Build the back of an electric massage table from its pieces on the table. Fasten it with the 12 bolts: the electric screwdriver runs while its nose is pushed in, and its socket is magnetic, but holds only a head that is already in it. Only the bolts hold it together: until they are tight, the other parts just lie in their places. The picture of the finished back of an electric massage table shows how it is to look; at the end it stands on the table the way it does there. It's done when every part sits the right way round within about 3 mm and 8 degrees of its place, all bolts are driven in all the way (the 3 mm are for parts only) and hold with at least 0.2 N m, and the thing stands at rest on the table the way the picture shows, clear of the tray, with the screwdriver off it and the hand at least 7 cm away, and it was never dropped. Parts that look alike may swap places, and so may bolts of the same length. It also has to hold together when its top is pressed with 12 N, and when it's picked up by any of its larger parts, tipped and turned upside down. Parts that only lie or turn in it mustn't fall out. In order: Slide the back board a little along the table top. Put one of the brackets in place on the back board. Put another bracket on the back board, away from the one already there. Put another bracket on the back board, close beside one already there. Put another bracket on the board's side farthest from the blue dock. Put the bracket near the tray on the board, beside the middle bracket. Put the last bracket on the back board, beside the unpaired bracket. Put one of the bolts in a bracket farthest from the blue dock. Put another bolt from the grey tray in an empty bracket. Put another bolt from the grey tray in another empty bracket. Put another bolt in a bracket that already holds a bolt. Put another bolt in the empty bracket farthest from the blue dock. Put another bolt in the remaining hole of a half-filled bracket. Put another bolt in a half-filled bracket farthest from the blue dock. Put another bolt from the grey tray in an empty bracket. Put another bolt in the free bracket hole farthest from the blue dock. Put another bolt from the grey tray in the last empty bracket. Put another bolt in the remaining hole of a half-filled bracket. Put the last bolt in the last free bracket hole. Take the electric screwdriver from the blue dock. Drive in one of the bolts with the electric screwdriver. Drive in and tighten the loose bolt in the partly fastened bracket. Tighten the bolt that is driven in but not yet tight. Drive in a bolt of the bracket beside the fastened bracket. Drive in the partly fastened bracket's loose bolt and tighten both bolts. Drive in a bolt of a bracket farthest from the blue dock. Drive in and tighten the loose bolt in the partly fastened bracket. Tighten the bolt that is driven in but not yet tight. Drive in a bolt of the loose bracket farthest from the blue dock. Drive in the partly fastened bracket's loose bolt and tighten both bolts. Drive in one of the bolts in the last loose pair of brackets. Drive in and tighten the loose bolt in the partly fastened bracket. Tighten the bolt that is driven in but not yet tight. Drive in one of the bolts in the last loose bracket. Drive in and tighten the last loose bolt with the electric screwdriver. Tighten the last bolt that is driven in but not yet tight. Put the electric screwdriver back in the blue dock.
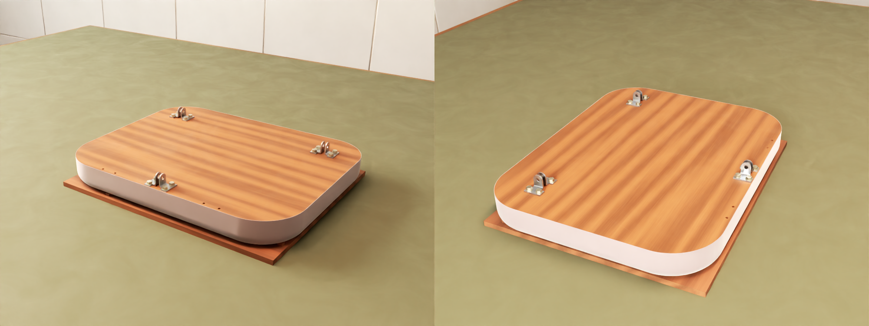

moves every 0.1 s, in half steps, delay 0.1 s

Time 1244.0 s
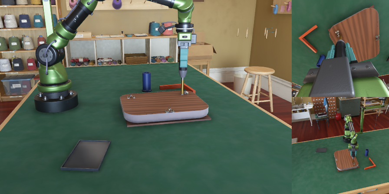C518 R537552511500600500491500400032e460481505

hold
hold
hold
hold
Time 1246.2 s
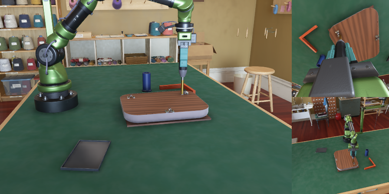C518 R537552511500600500491500400032e460481505

R500486500
R499484501
R499488504
R499498507
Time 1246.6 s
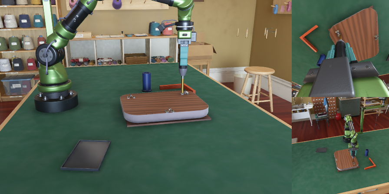C518 R536550511500600500491500400032e459480506

R499498510
R499498510
R498498509
R499498507
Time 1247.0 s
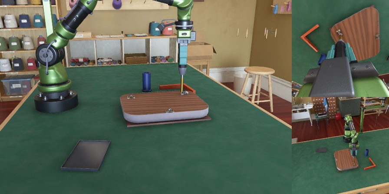C518 R536550513500600500491500400032e459480507

hold
R499500501
R500502500
R500502500
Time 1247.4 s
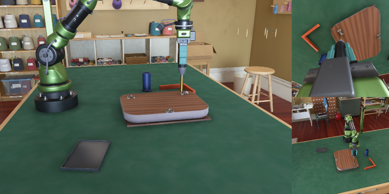C518 R536550514500600500491500400032e459480507

R500502500
R500502500
R500502500
R500502500
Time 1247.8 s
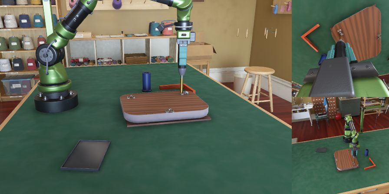C518 R536551514500600500491500400032e460480507

R499504499
R499506499
R499508499
R499510499
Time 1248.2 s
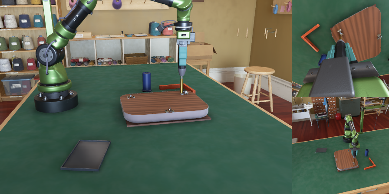C518 R536551514501600500491500400032e459480507

R499512499
hold
R499510499
hold
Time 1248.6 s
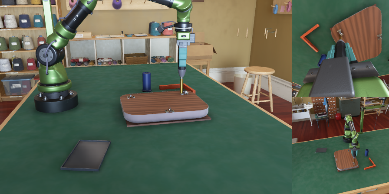C518 R536552514501600500491500400032e459480507

R500508500
hold
hold
hold
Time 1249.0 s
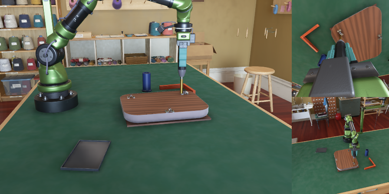C518 R536552514500600500491500400032e460481507

hold
hold
hold
hold
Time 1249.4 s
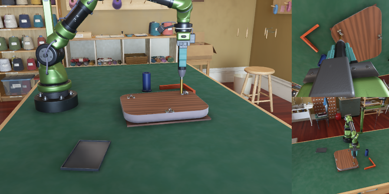C518 R536552514500600500492500400032e460481507

hold
R499508501
hold
hold
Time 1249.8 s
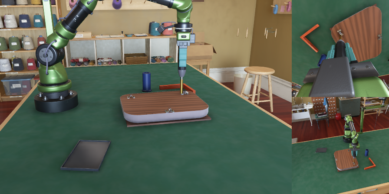C518 R536553514501600500491500400032e460481507

hold
R500504500
R499500499
R499500499
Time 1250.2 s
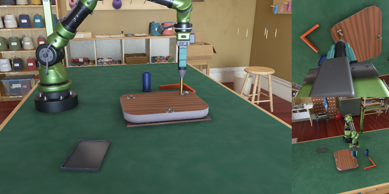C518 R536552514500600500491500400032e460480507

R499500499
R499500499
hold
hold
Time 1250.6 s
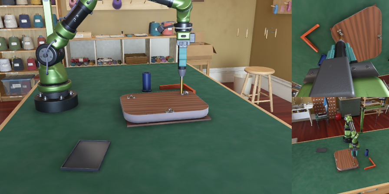C518 R536552513501600500491500400032e459480506

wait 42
R500498500
R500496500
R500492500
R499488501
R499484501
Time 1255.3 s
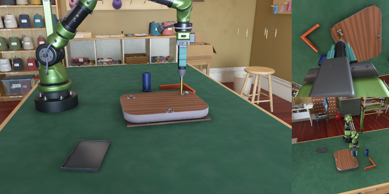C518 R536552514501600500491500400032e459480507

R500486500
R501488499
R501488499
R501488499
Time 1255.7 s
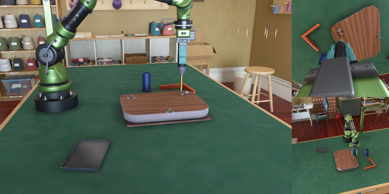C518 R536549514500600500491500400032e459480507

R500490500
R501494501
R504496501
R507498501
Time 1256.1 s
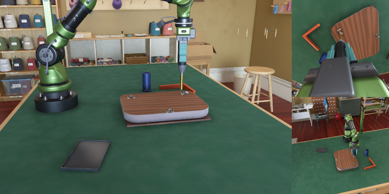C518 R536548514500600500491500400032e459480507

R513498504
R517498505
R519498506
R517500505
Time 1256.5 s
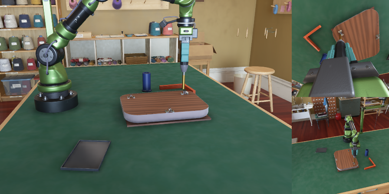C518 R539548514500600500491500400032e462483508

R513500504
R509500502
R506502503
R501506501
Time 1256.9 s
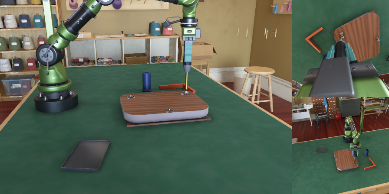C518 R542548515500600500491500400032e464485508

R500508500
R499506499
R500506500
hold
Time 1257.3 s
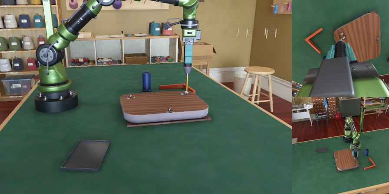C518 R542550515500600500491500400032e464485508

R501502501
hold
R501500499
R500500497
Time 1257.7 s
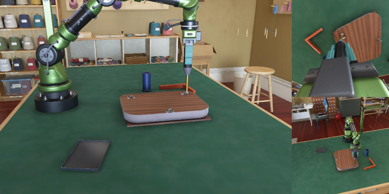C518 R542551515500600500491500400032e465486508

hold
R500500500
hold
R500502500
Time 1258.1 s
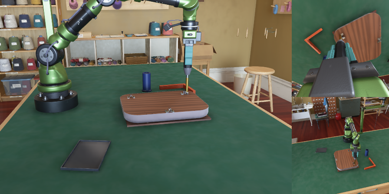C518 R542551515500600500491500400032e465486508

hold
hold
hold
hold
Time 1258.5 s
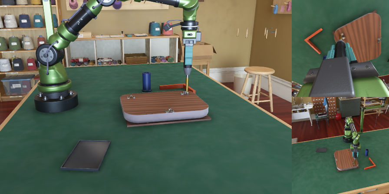C518 R542551515500600500491500400032e465485508

hold
hold
hold
hold
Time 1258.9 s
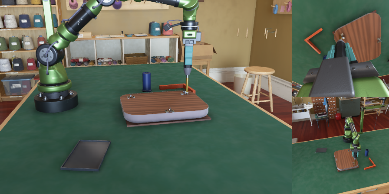C518 R542551515500600500491500400032e465485508

hold
hold
R497502500
hold
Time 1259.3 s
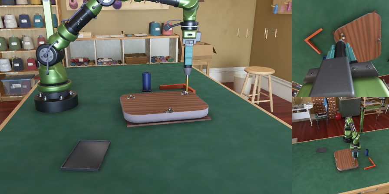C518 R542551515500600500491500400032e464485508

R497502497
hold
R497500497
R497500497
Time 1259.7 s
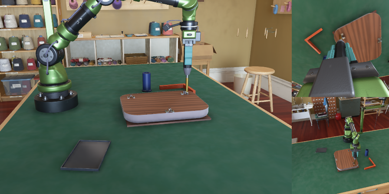C518 R542551515501600501491501400032e464485508

hold
hold
R499502499
hold
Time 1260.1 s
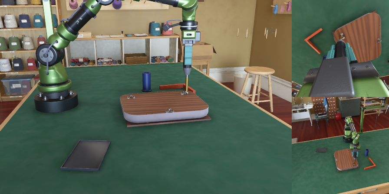C518 R541551515501600501491501400032e464485507

hold
hold
hold
hold
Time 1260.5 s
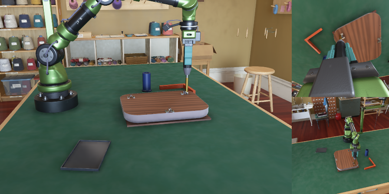C518 R541551515501600501491501400032e464485507

hold
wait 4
R500500500
hold
hold
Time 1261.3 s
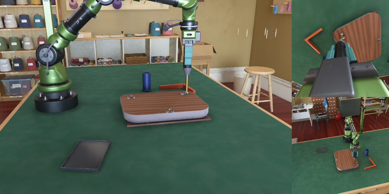C518 R542551515501600501491501400032e464485508

hold
R499498501
hold
R500496500
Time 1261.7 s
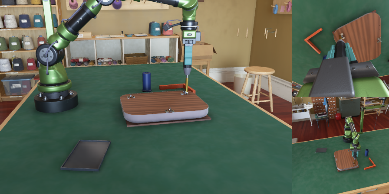C518 R542551515501600500491500400032e464485508

R501494499
R501492499
R501492501
R504492504
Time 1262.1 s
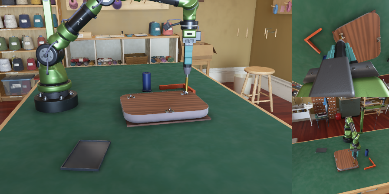C518 R542550515500600500491500400032e464485508

R510494507
R513496509
R515496511
R512496511
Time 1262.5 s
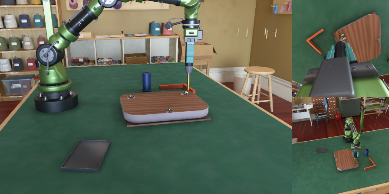C518 R544549516500600500491500400032e467488509

R509498508
R507498504
R503498500
hold
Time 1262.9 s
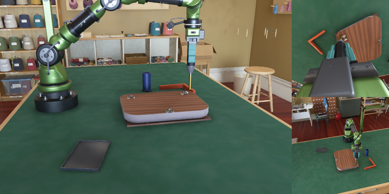C518 R546549517500600500491500400032e468489510

hold
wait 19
R499498499
R494500497
R488502495
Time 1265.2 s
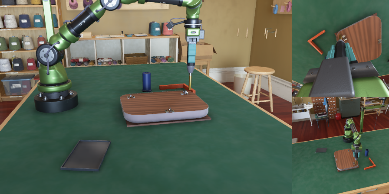C518 R545549517500600500491500400032e467489510

R484502491
R484500491
R487498494
R493498496
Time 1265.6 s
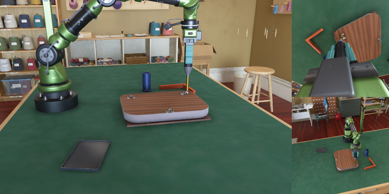C518 R542550515501600500491500400032e464485508

hold
hold
R503500500
R503502500
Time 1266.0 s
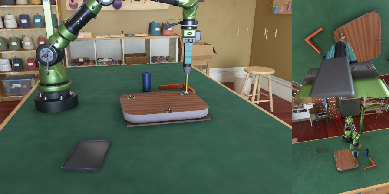C518 R542550515500600500491500400032e464485508

R500502500
hold
R500500500
hold
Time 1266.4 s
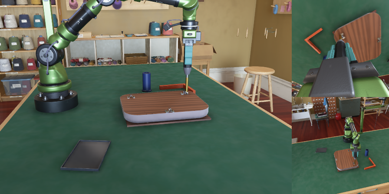C518 R542551515500600500491500400032e464485508

R500502500
hold
hold
hold
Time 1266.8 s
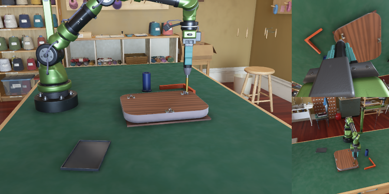C518 R542551515500600500491500400032e464485508

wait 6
R499502499
R497502497
hold
R496500496
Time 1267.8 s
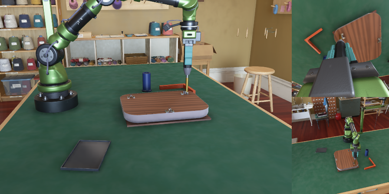C518 R542551515501600500491501400032e464485508

hold
hold
R497500497
hold
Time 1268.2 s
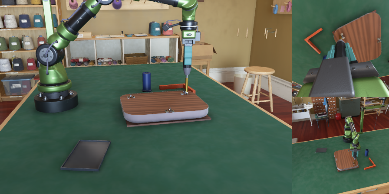C518 R541551515501600501491501400032e464484508

R499502499
hold
R501504501
hold
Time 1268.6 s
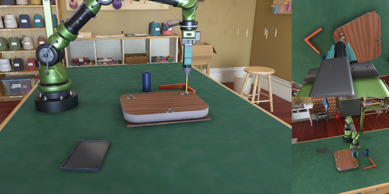C518 R541551514501600500491500400032e464485508

hold
hold
hold
hold
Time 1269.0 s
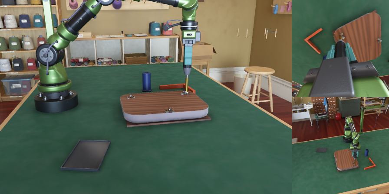C518 R542551515501600501491501400032e464485508

hold
hold
hold
hold
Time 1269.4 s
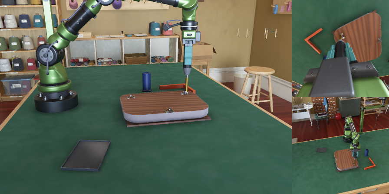C518 R542551515501600501491501400032e464485508

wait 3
R499502499
R499500499
hold
R500498500
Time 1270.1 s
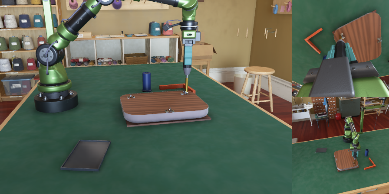C518 R541551515501600501491501400032e464485508

R500496500
R500494500
R501492501
R503492503
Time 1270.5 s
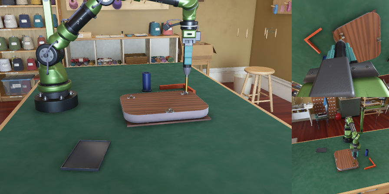C518 R541550515500600500491500400032e464485508

R506492505
R509494508
R513496509
R515496511
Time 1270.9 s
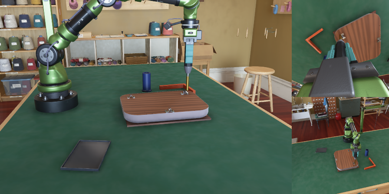C518 R543549516500600500491500400032e466487509

R512498511
R509498508
hold
hold
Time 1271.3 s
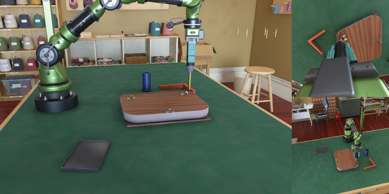C518 R545549518500600500491500400032e468489510

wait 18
R499498499
R497500497
R493500496
R488500495
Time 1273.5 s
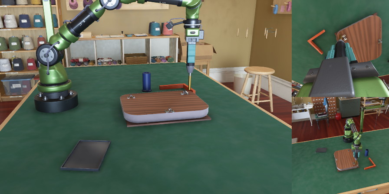C518 R544550517500600500491500400032e467488510

R487498494
R485498492
R488498495
R493498496
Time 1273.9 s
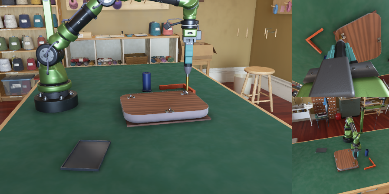C518 R542549516501600500491500400032e464485509

hold
hold
hold
R501502499
hold
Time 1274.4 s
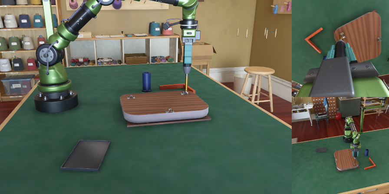C518 R541550515500600500491500400032e464485508

R500502500
R501502501
hold
R500500500
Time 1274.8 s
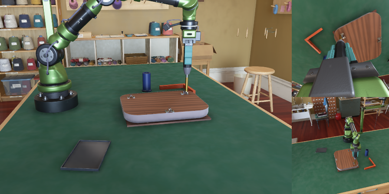C518 R542551515500600500491500400032e464485508

R499500499
R499500499
R500502500
hold
